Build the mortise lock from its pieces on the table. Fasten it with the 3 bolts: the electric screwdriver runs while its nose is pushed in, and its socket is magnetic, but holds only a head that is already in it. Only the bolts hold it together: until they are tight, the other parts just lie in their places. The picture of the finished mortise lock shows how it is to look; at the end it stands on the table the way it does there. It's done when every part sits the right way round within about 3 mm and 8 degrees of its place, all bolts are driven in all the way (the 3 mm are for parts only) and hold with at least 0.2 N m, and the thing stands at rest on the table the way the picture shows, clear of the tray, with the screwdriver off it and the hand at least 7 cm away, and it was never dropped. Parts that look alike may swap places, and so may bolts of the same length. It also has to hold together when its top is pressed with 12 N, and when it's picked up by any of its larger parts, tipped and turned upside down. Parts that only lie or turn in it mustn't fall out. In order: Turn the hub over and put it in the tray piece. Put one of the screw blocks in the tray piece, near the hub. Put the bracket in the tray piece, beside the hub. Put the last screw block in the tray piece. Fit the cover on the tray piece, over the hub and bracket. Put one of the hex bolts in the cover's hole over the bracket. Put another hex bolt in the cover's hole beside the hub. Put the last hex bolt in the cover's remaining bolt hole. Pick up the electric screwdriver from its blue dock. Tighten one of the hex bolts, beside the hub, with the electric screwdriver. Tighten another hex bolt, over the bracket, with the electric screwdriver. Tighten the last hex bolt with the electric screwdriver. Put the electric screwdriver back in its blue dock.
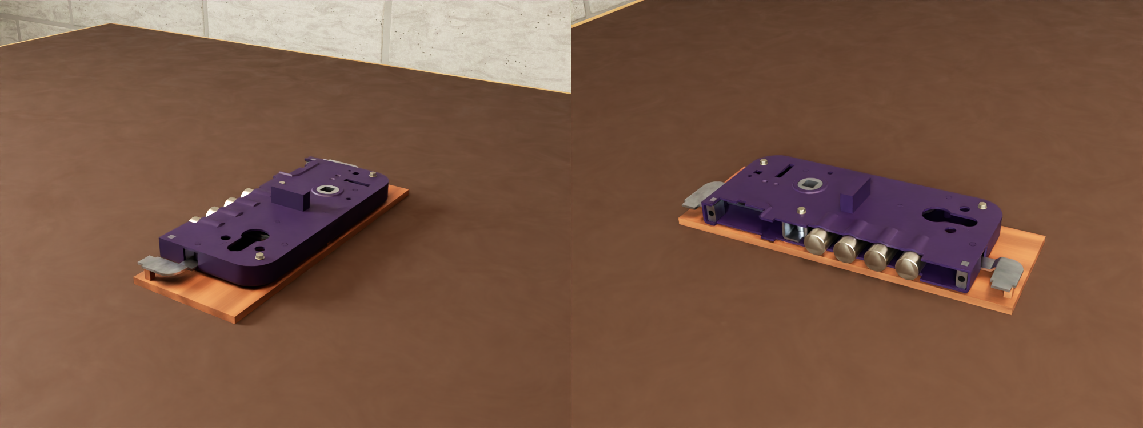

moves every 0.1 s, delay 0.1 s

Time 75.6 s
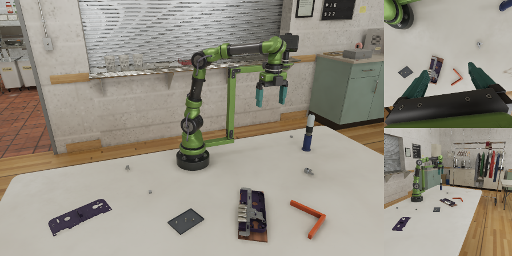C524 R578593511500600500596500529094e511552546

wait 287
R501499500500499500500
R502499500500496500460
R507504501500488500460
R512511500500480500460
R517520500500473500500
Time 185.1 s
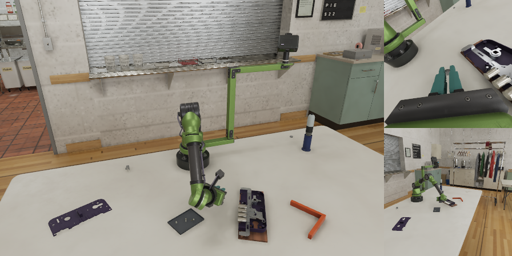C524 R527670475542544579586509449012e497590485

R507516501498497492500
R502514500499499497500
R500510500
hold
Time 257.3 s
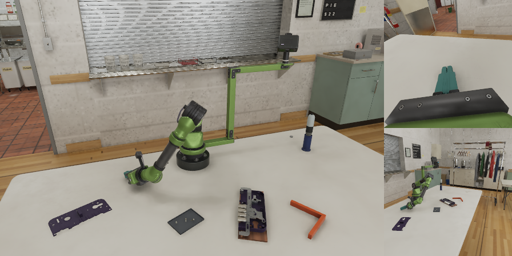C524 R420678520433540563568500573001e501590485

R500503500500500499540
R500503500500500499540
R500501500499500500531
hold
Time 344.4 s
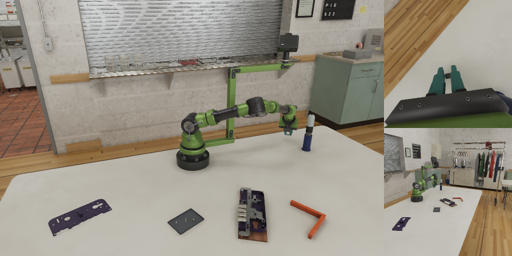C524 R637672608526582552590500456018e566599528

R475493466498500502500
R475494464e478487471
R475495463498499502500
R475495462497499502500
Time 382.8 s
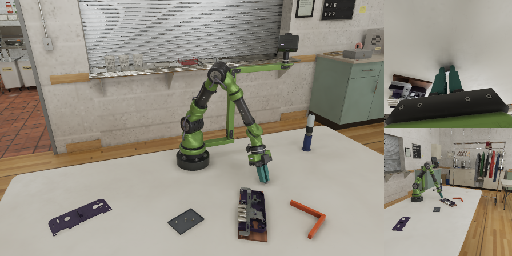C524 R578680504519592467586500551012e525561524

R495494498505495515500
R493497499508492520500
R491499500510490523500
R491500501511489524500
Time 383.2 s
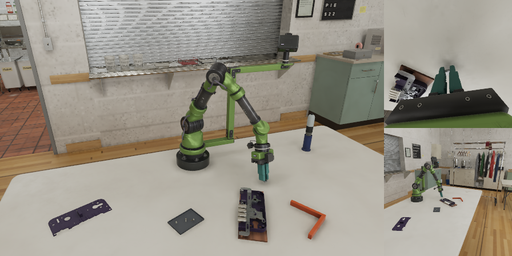C524 R576678503503597474581513557012e525563520

R491500501513489524500
R491499500514489524500
R491498499514490523500
R491498499515490522500
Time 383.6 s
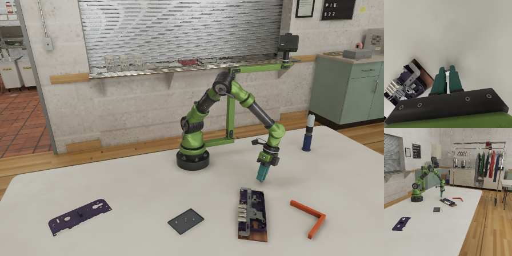C524 R572678503467594492561528575012e534574510

R491498499516490522500
R492497499516491522500
R492496499517492521500
R492496499519492521500
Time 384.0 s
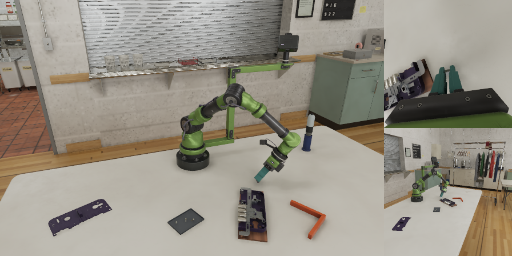C524 R569677503438578506540525588012e545585507

R492495499519493520500
R492495499519494520500
R494498500518495517500
R496502500514497513500
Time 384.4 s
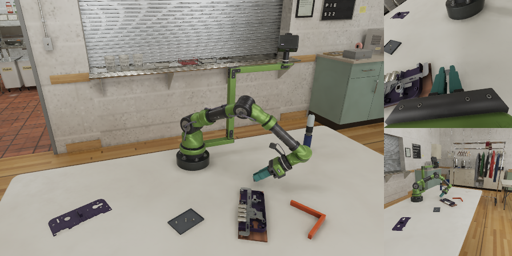C524 R566675502419556517527511596012e553595508

R497504500509498509500
R498505500505499504500
R499504500
hold
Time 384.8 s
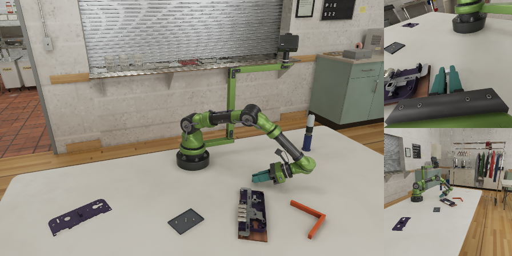C524 R564676502411541521523500597012e558604510

hold
hold
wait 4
R500502500
R499505500499499500500
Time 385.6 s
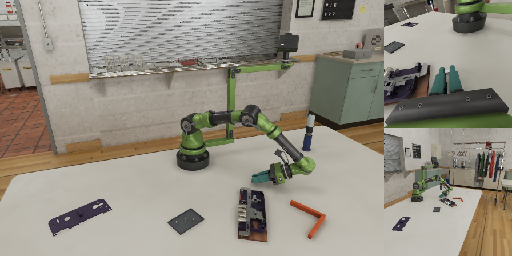C524 R564677502411541521523500597012e558604510

R499505500
R500504500
hold
R500501500
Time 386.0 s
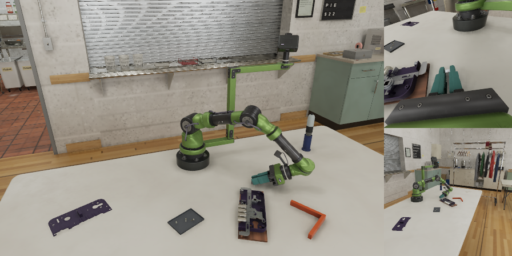C524 R564678502411541520523501597012e559605509

R500501500500500499500
hold
hold
Re503500504
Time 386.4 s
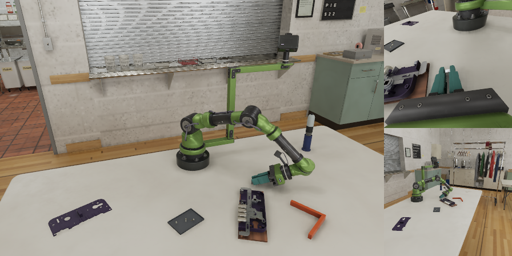C524 R564678502411542520523501597012e559605509

hold
hold
R500501500500500500516
hold
hold
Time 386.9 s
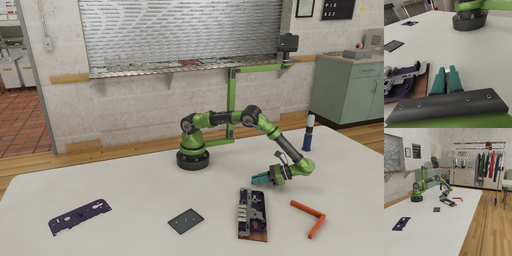C524 R564678502411541521523501597012e559605510

hold
hold
hold
hold
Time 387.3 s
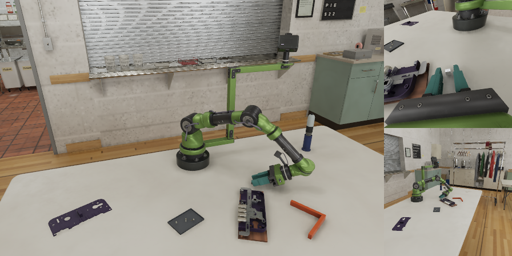C524 R564679502411542521523501597028e559605510

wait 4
Re505498508
hold
R500500500
hold
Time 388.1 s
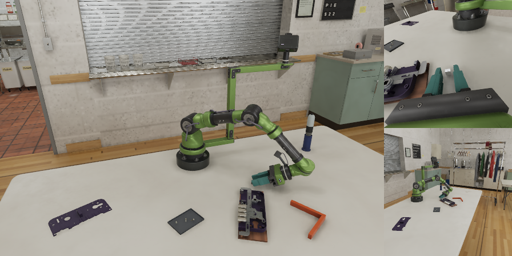C524 R564679502411542521523501597028e560604512

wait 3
R501498500
R502496499
R504492499500500499500
R504489499500500497503
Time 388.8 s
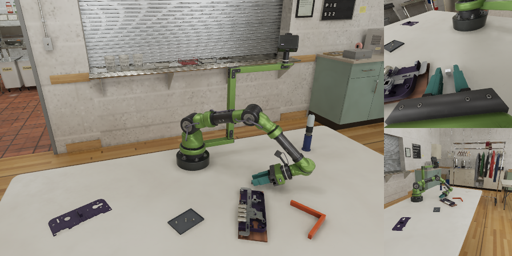C524 R565678502411542521523501597028e560603513

R502490499498500492500
R500493499496500486500
R500498500495500480495
R500501500494500476500
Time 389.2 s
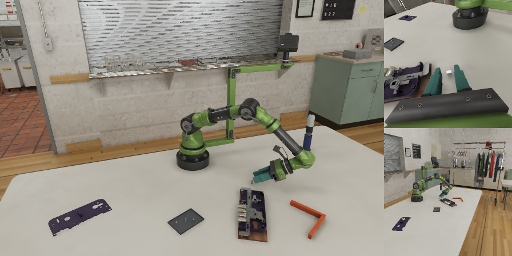C524 R565674501419556518523500597031e553592511

R500502501494500474500
R500502500494500473500
R501502500493500473500
R502501499493500474500
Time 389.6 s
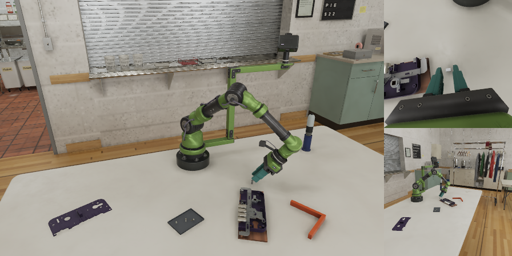C524 R565675502443581513523500597026e541579511

R502500499494500474500
R502500499494500474500
R502500499494500476500
R502501499495500480500
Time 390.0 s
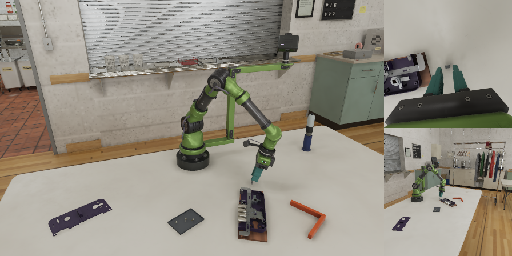C524 R566675502483598504523500597026e521563517

R502502499497499487500
R501502500498499493500
hold
R500501500
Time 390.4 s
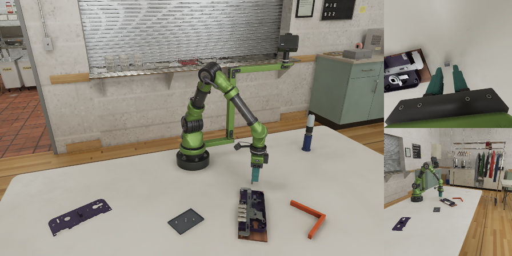C524 R566676502500600500522501597026e517561519

hold
hold
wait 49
R500501500
R500504499501502500500
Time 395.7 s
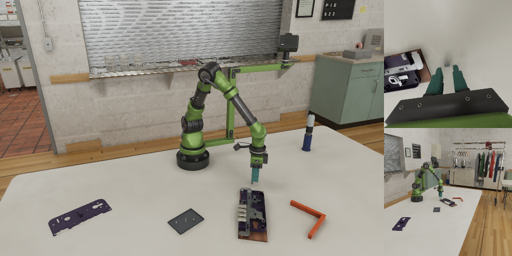C524 R566676502500600499522501597026e517561519

R500508499
R501509499500502500500
R500508500500502500500
R500506500
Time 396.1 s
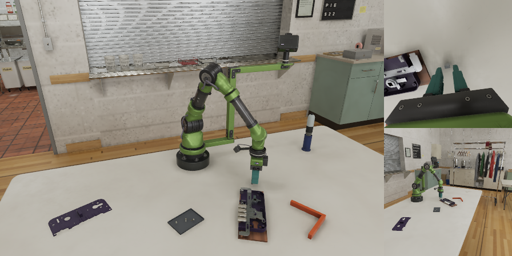C524 R567679501500600500525500597026e519563517

R500504500500501500474
R500502500
hold
hold
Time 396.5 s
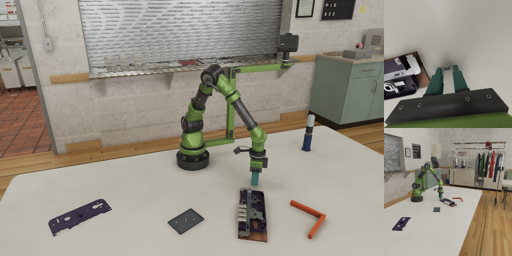C524 R566681501500600500527500596026e520563517

hold
hold
hold
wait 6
Re503499505
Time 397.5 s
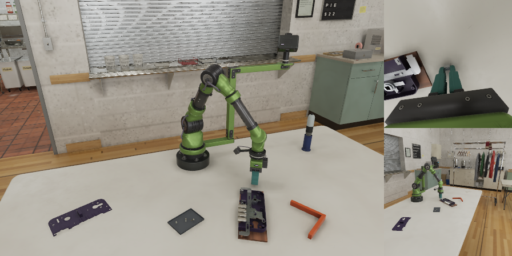C524 R566681501500600500527500596012e520563517

hold
hold
hold
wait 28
R500498500
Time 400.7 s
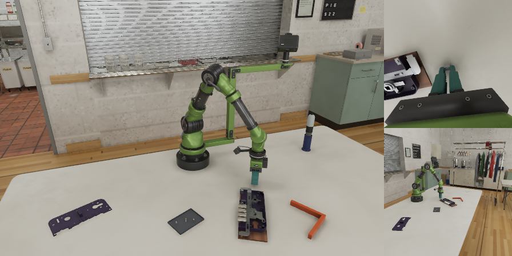C524 R566681501500600500527500596012e520563518

R500493500
R499487499500499500500
R498480497500496500500
R496478491501492500500
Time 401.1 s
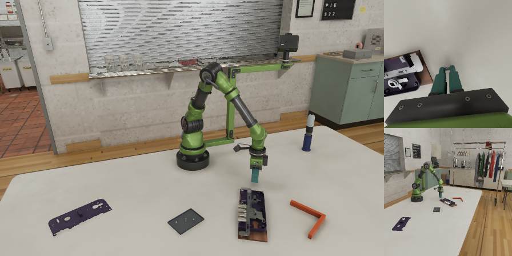C524 R566675501500600500524500597012e517560521

R492483481501486500500
R488491472500480500500
R486496466499475500500
R485499463500472500500
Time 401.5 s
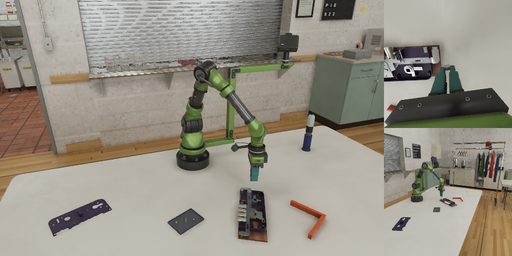C524 R562670492500600501501499600012e513560520

R484500462500471500500
R484500462499471500500
R483500461499472500500
R483501460500472500500
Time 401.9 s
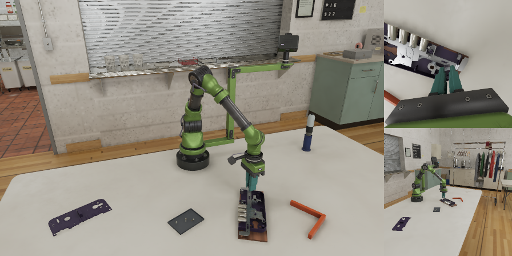C524 R556670475500600500459500591012e508563512

R484501460500472500500
R485501461499471500500
R484502462499471500500
R484502462499472500500
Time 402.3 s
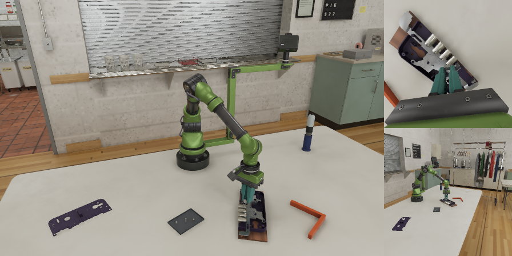C524 R548671455500600500422500562012e501571501

R485500462499472500500
R485500464499473500500
R487502469500477500500
R489505477500483500500
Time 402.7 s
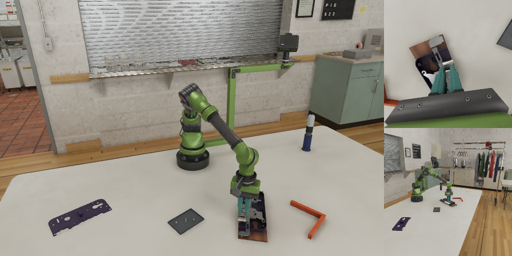C524 R542671441500600500405500531012e498576495

R494505487499490500500
R498503494499496500500
hold
R500501500
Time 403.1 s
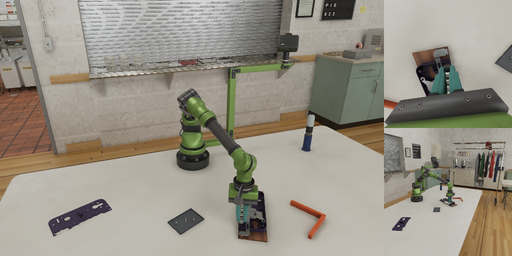C524 R540673436500600499402500519012e497581491

hold
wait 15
R500502500
R500507499501500500500
R499511498502500500500
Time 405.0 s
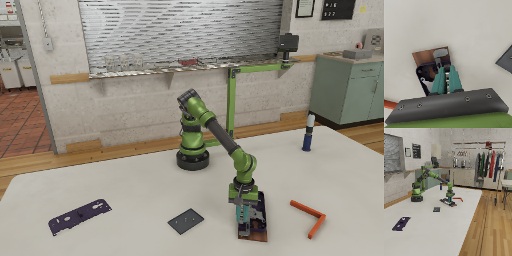C524 R540673436500600499402500519012e497581491

R499510498
R500507499
R501505500499500501500
R500504500498500503500
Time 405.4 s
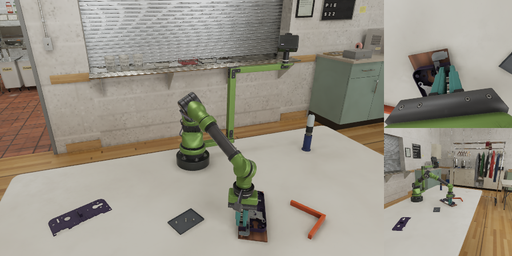C524 R540677435500600501402500519012e497584489

R500503500498500503500
R500503499499500502500
R500503499499500501500
R500502500
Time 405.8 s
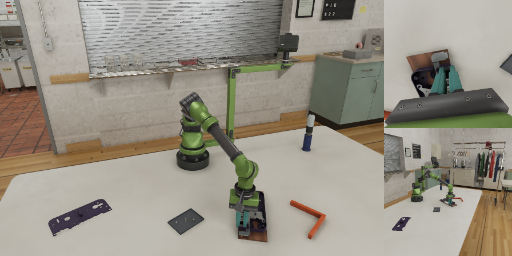C524 R540679435496600499402496519012e499583489

hold
hold
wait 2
Re506498502
hold
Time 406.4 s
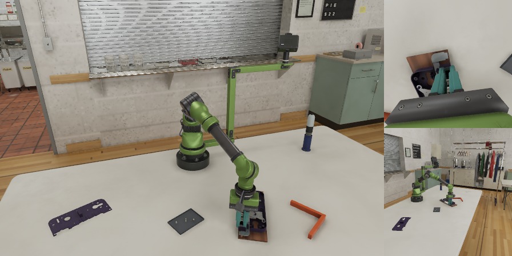C524 R540679435496600498402497519012e500583490

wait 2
R499501500
R498501499
hold
R499501499500500500515
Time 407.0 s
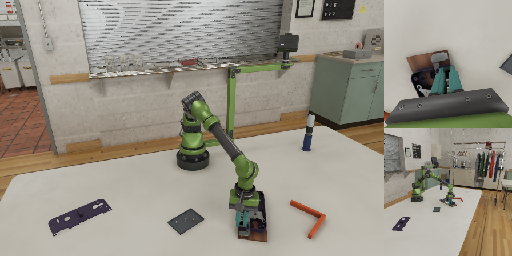C524 R540679435497600498402497519012e500583490

R499501499500500500505
hold
hold
R499500500
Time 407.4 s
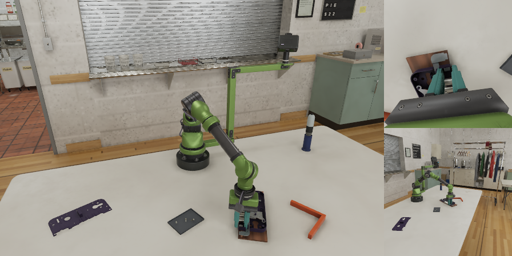C524 R539679435496600499402497519025e500583490

hold
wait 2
R500499500
R500496500
R500493500
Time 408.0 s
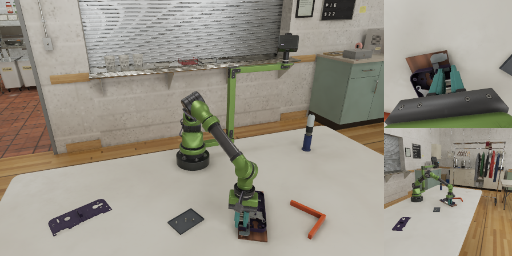C524 R539679435496600498402497519017e500582490

R500490500
R500489500
R500489500
R500492500
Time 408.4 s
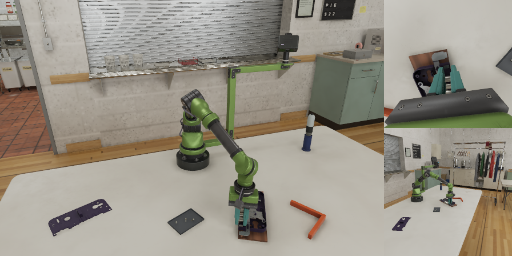C524 R539674435497600498402497519017e500580492

hold
hold
hold
hold
Re510496504
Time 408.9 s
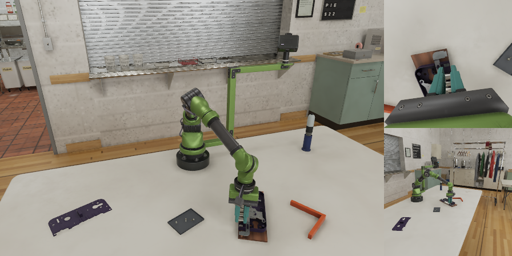C524 R539673435497600498402497519017e500580492

hold
R501499500
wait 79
R499499500
R497497500500501500500
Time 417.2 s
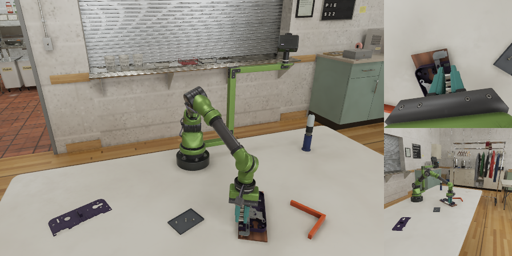C524 R539673435497600498402497519017e502579493

R489495502500505500523
R477495505500511500500
R465496507500516500500
R456498508499519499500
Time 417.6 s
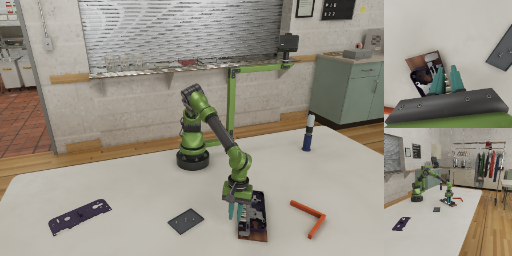C524 R532671437496600499405497530017e500576495

R450500508499521499500
R448501508500523500500
R448501508500523500500
R448501508500522499500
